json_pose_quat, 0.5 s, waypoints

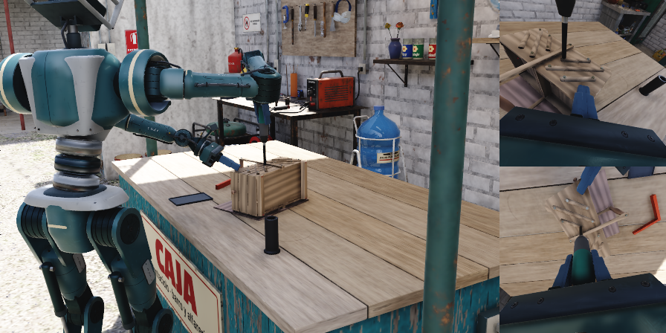R 488 -395 322, 14 -10 -99, 58 81 0, 32. L 421 -312 169, 12 -87 -47, -99 -13 -1, 0. Base. Camera -1197 -972 599, 91 34 -24, 35 -94 -3
{"right": {"position": [0.488, -0.395, 0.322], "rotation": [0.082, 0.304, 0.949, -0.028], "gripper": 0.032}, "left": {"position": [0.421, -0.312, 0.169], "rotation": [0.337, 0.644, -0.565, 0.390], "gripper": 0.000}, "base": [0.000, 0.000, 0.000]}

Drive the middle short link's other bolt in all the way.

{"right": {"position": [0.488, -0.395, 0.318], "rotation": [0.076, 0.304, 0.949, -0.028], "gripper": 0.000}, "left": {"position": [0.421, -0.312, 0.168], "rotation": [0.336, 0.645, -0.566, 0.389]}}
